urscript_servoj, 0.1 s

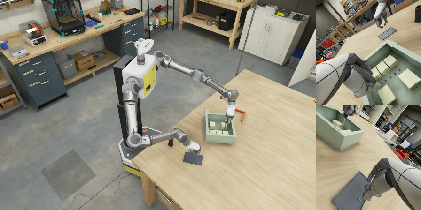R joints 28 53 -45 106 37 -55 33, 644 -288 82, 0 -1 -100, 94 34 0, 1, tips 18 38 122, 19 63 124, 7 47 80, -11 44 71. L joints 68 24 -49 47 86 -67 -49, 802 107 150, 0 8 -100, -26 96 8, 21, tips 16 -31 133, 27 -67 134, 7 -69 134, -11 -46 60. Torso joints 773. Base. Camera 844 -1337 1554, -32 66 -68, 91 42 -1
servoj([0.4875, 0.9256, -0.7774, 1.8442, 0.6510, -0.9536, 0.5767]) # right
rq_move(253) # right
set_thumb([0.018, 0.038, 0.122]) # right
set_index([0.019, 0.063, 0.124]) # right
set_middle([0.007, 0.047, 0.080]) # right
set_ring([-0.011, 0.044, 0.071]) # right
servoj([1.1835, 0.4118, -0.8569, 0.8237, 1.4941, -1.1714, -0.8633]) # left
rq_move(203) # left
set_thumb([0.016, -0.031, 0.133]) # left
set_index([0.027, -0.067, 0.134]) # left
set_middle([0.007, -0.069, 0.134]) # left
set_ring([-0.011, -0.046, 0.060]) # left
set_torso([0.773])
set_base([0.000, 0.000, 0.0000])

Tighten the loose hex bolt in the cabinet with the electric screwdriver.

set_index([0.019, 0.062, 0.124]) # right
servoj([1.1819, 0.4139, -0.8565, 0.8262, 1.4939, -1.1714, -0.8635]) # left
rq_move(239) # left
set_thumb([0.009, -0.065, 0.119]) # left
set_index([0.024, -0.055, 0.130]) # left
set_middle([0.006, -0.052, 0.125]) # left
set_ring([-0.011, -0.046, 0.061]) # left
set_base([0.000, 0.000, -0.0002])
